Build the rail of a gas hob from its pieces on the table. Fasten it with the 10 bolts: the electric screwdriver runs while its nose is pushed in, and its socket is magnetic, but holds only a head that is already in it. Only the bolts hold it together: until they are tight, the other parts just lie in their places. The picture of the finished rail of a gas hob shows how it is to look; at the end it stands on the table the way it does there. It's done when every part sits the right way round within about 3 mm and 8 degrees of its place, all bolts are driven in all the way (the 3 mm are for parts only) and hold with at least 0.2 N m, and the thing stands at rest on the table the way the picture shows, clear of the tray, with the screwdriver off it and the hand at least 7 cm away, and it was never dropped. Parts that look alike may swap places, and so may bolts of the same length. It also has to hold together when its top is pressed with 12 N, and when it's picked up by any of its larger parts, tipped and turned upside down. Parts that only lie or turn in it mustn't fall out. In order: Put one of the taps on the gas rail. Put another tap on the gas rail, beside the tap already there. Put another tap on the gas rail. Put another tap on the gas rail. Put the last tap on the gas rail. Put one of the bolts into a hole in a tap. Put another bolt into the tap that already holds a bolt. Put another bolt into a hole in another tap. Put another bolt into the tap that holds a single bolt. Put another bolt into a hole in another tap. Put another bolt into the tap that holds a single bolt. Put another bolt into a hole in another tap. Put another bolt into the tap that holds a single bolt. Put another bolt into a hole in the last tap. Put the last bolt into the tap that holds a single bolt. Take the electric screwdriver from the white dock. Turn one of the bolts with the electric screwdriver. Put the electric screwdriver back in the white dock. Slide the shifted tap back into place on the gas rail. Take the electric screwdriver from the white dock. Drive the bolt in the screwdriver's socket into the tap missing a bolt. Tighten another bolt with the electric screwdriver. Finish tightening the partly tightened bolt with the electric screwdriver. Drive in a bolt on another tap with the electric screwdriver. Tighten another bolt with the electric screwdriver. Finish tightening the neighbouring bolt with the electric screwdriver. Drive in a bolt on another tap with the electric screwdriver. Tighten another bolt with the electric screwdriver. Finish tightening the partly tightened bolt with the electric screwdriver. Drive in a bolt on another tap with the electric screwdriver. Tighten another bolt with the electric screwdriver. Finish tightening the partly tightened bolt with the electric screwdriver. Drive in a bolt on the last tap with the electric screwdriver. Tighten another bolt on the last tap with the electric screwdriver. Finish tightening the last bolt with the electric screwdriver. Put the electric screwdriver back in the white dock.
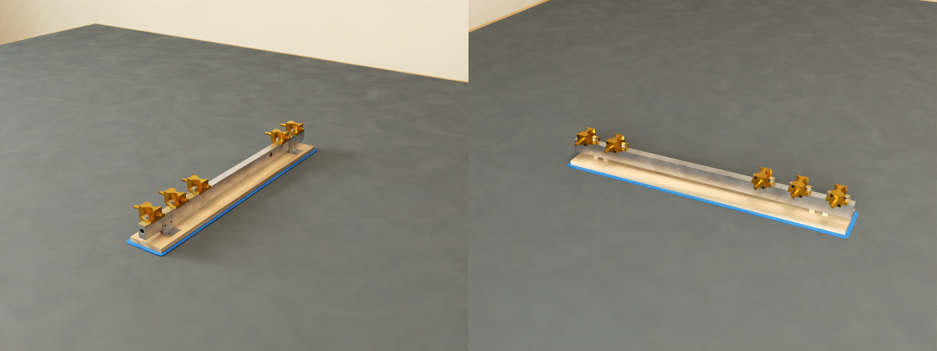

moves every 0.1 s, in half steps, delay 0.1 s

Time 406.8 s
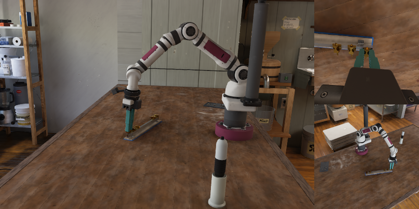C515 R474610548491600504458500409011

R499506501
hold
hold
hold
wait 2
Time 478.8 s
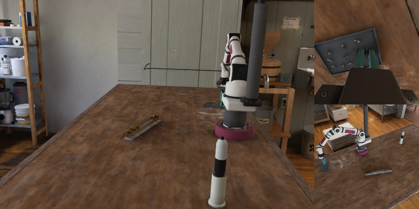C515 R609618694502600502571500430011

R496504496
R497506497
hold
hold
hold
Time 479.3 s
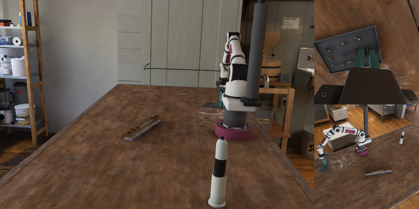C515 R609618694503600502572500430011

hold
hold
hold
hold
hold
hold
R499508499500502500495
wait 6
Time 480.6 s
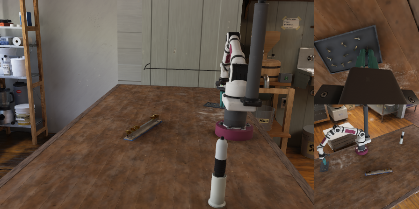C515 R609618694503600502571500430006

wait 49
R500506500
R500502500
R501496501
R501492501
R497486500
R479478493
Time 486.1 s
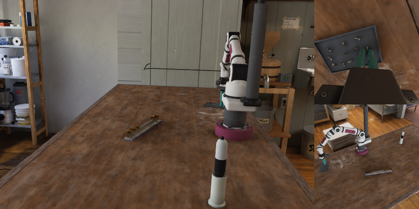C515 R609617694503600502571500430006

R457470486499500501500
R429470478494502506500
R408474471490504510500
R395478464487506513500
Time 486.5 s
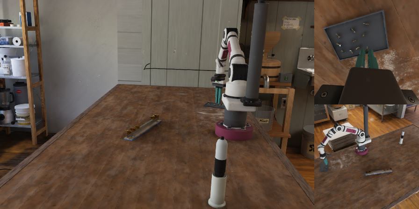C515 R598611691501600500570500429006

R393480460486506514500
R398484456485506516500
R400490453485506516500
R398492450485506519500
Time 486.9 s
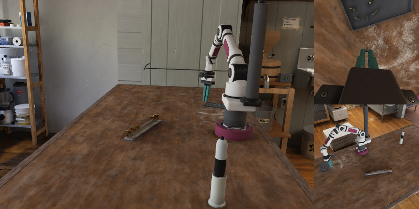C515 R576607682491599491567499426006

R396492446485508519500
R399490443485508519500
R403490439483508520500
R404492435485508521500
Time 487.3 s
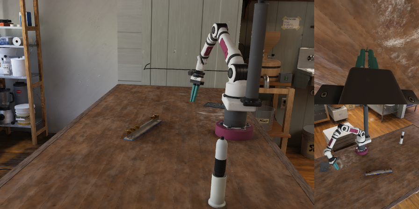C515 R555606671479596482563499423006

R404492432485508521500
R407490429485508521500
R409488428483508523500
R410490423483508523500
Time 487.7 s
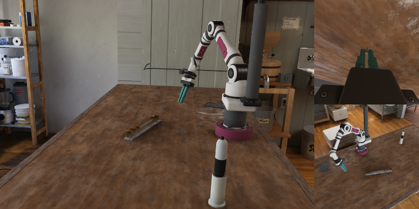C515 R536604657465590474559500419006

R414494419483508523500
R420494416486510523500
R423494416486510523500
R425494413485508524500
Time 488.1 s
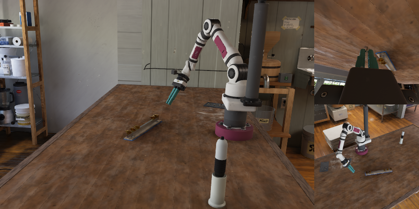C515 R518603640450581469554500416006

R427496409485508524500
R431496407486508523500
R435496409486508523500
R440496407488508524500
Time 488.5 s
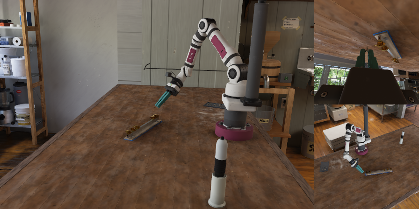C515 R503602621437569465549500413006

R441496406488508524500
R445498402488508524500
R449498400489508523500
R454500399489508523500
